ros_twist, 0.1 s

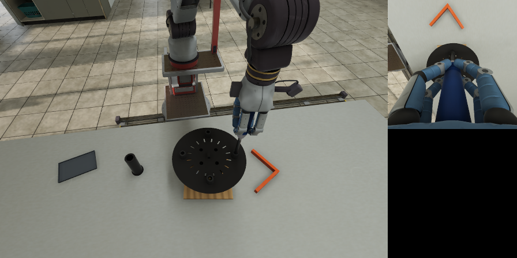R 961 110 310, 2 -3 -100, 99 -15 2, 3, tips 19 -9 146, 18 10 146, -18 10 146, -18 -9 146. Base. Camera 1235 -47 672, -62 6 -78, 13 99 -3

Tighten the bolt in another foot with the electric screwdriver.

twist: {linear: {x: 0.003, y: -0.003, z: -0.006}, angular: {x: 0.01, y: 0.00, z: -0.67}}
gripper: {position: 0.000}
thumb: {thumb_x: 0.000, thumb_y: 0.000, thumb_z: 0.000}
index: {index_x: 0.000, index_y: 0.000, index_z: 0.000}
middle: {middle_x: 0.000, middle_y: 0.000, middle_z: 0.000}
ring: {ring_x: 0.000, ring_y: 0.000, ring_z: 0.000}
cmd_vel: {linear: {x: 0.000, y: 0.000}, angular: {z: 0.00}}
